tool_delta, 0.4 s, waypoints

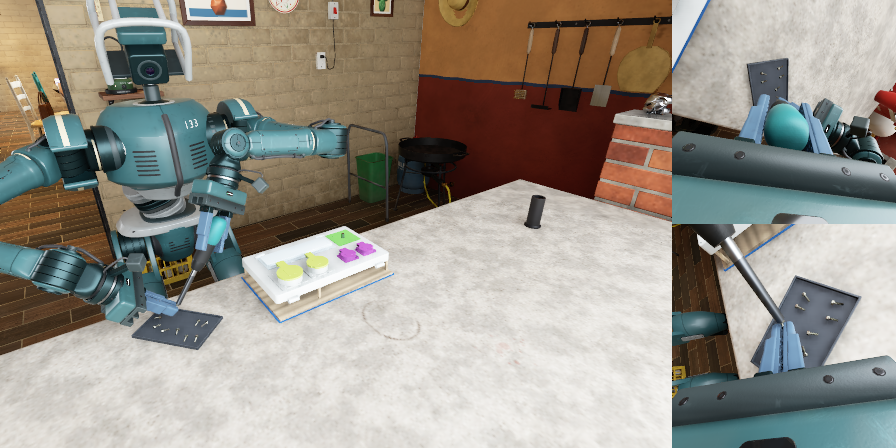R -338 481 623, 54 71 45, 44 23 -87, 2. L -253 365 671, -17 84 -51, -42 -53 -73, 35. Base. Camera 530, 0 43 90, 100 1 0

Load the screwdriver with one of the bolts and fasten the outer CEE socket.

R502502500495501474498 L501498501510500471466 B500500500
